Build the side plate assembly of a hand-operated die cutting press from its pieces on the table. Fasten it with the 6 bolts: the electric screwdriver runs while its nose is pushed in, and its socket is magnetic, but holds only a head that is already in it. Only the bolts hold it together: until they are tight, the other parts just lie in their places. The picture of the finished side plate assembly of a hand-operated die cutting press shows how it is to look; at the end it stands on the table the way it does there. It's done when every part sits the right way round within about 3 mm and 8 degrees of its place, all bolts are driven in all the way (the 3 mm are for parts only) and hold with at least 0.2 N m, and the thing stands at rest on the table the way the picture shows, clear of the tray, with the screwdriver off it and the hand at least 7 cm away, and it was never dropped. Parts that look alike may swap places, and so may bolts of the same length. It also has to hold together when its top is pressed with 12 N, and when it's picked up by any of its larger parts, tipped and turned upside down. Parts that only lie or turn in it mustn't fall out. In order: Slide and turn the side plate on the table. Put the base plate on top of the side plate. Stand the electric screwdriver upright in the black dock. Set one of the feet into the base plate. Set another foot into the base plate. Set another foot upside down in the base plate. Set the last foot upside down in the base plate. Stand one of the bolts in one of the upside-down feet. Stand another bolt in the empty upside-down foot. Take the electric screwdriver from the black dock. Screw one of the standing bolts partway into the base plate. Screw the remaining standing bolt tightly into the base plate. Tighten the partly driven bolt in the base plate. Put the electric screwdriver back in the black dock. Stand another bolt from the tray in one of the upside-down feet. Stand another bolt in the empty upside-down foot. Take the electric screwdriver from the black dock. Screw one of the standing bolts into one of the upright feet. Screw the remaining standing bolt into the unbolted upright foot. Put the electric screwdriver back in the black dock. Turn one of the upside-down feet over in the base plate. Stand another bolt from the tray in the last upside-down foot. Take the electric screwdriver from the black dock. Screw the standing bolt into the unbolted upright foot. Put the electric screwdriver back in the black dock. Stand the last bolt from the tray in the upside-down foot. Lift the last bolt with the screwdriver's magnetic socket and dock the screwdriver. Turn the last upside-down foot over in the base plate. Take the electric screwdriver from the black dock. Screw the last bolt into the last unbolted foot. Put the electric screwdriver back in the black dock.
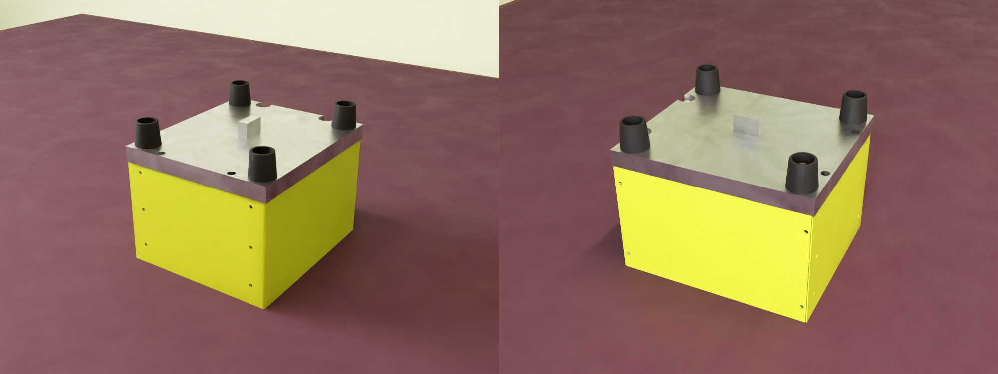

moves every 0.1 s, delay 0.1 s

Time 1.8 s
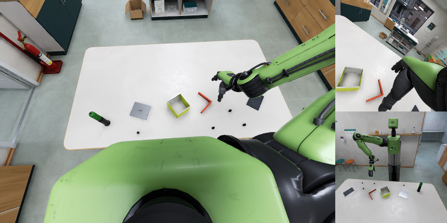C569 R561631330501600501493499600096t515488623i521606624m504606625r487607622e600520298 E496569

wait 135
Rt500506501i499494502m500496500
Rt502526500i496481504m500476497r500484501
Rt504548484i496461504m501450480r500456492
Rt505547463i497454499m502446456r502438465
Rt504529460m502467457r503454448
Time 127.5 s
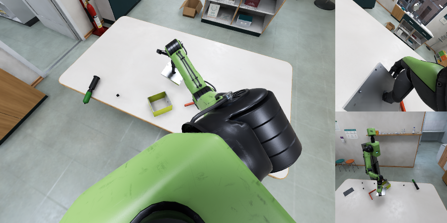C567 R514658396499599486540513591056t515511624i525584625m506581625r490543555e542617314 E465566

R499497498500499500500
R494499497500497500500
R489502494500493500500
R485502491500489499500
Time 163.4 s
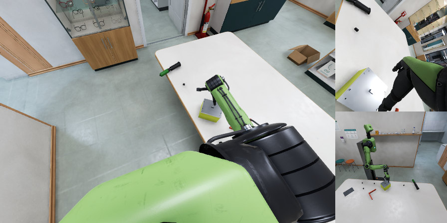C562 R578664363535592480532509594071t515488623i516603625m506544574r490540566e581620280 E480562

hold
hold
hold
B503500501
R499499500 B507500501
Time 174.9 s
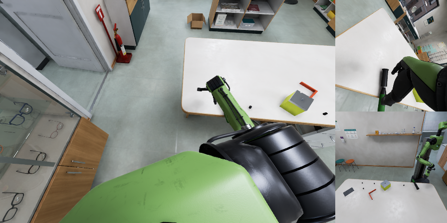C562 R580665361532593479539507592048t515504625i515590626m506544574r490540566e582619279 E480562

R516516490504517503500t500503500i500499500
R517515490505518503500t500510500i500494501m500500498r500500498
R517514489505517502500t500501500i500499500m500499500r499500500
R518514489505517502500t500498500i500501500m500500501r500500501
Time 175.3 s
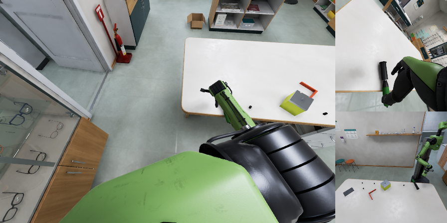C562 R587672357522595479560504580042t515509625i515586626m506544573r490540565e584619277 E480562

R518513490506517502500m500500501r500500501
R519513490506517501500
R520513489506517501500
R521513488506518500500
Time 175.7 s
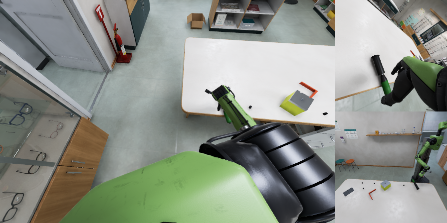C562 R594678353514597482578500562046t515505625i515589626m506544574r490540566e587618275 E480562

R522512487507517500500
R522510487507517499500
R521509487507517499500
R521508488507516499500
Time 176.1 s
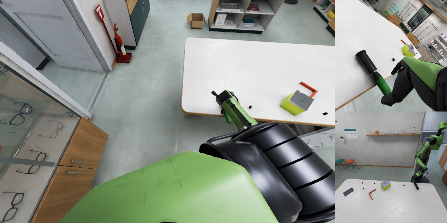C562 R603683348511599489592495539046t515505625i515589626m506544574r490540566e589617272 E480562

R521508488507515499500
R518507489506513499500
R513504492504509499500
R507501495502505499500
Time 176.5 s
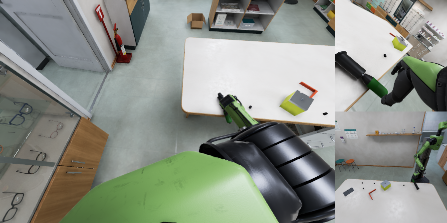C562 R611687343511599496598490519046t515505625i515589626m506544574r490540566e591616270 E480562

R503500498
hold
R500500500500500500500
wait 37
E498499
E483495
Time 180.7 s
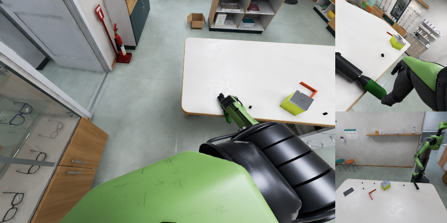C562 R613687343511599497598489516046t515505625i515589626m506544574r490540566e592615270 E480562

E455488
E421479
E391471
E371465
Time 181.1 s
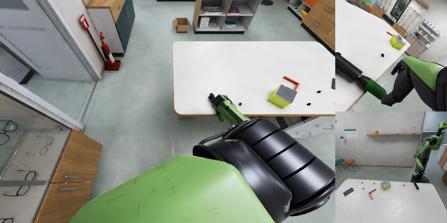C560 R595688358511599499595489531046t515505625i515589626m506544574r490540566e585616283 E471560

E367464
E378467
E404474
E440484
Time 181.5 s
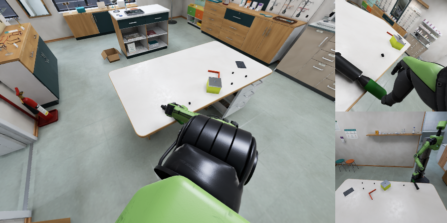C552 R517690387510599505565489575046t515505625i515589626m506544574r490540566e547619318 E440551

hold
hold
hold
hold
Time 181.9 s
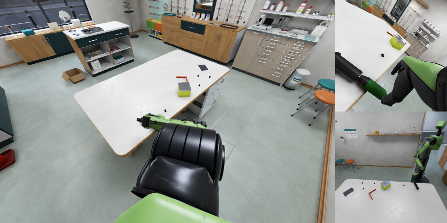C549 R485691387509599507548489587046t515505625i515589626m506544574r490540566e529620325 E428548

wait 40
E512506
E539520
E570536
E591547
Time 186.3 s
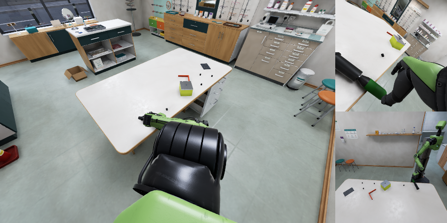C550 R492691387509599507552489585046t515505625i515589626m506544574r490540566e533619324 E431549

E591547
E568536
hold
hold
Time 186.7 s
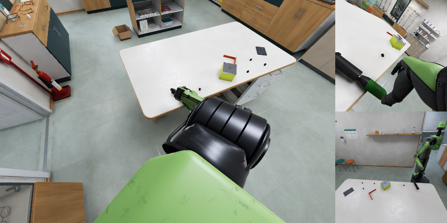C561 R548687382511599503579489561046t515505625i515589626m506544574r490540566e564616308 E452560

hold
hold
hold
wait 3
R499503500
